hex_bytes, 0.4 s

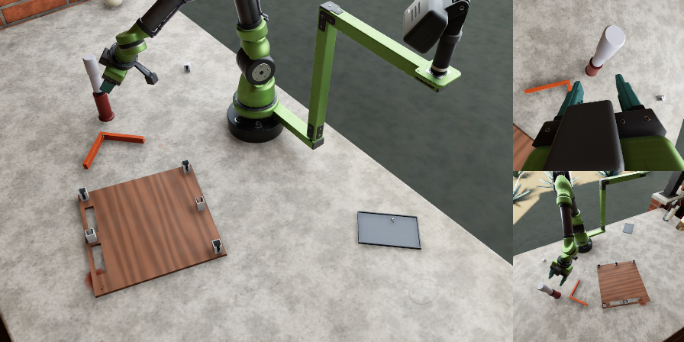R -401 794 1073, -49 77 41, 24 -33 91, 62. Camera 970, 0 74 68, 100 0 0

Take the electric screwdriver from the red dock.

8E4887880905787C4857E
